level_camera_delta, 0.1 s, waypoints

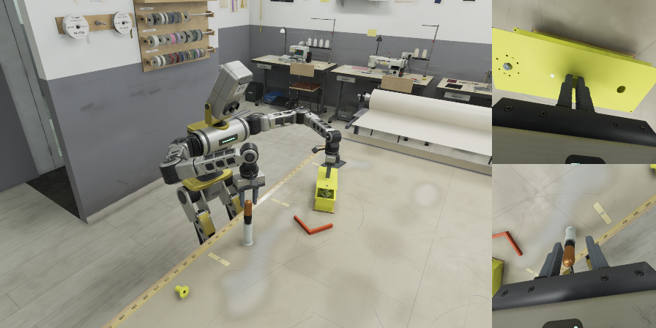R 17 714 1007, 0 100 0, -91 0 -40, 40. L 433 845 1439, -3 99 -11, 26 11 96, 8. Base. Camera 982, 0 48 88, 100 -1 0

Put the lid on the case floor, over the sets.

R499500499 L500501501499499501492 B500500500
